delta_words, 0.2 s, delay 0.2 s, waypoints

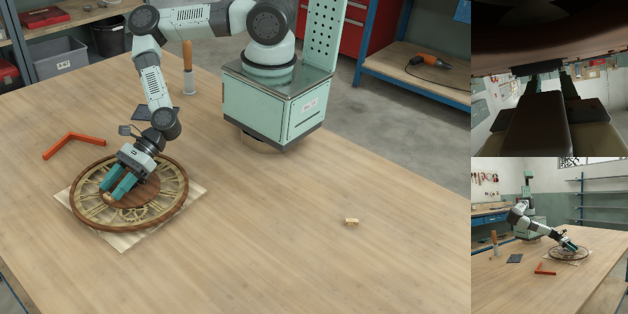R -302 735 798, -58 46 -68, 76 0 -65, 39. Camera 791, 1 62 79, 100 -2 0

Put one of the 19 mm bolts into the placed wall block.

R up 17 tipaway 0
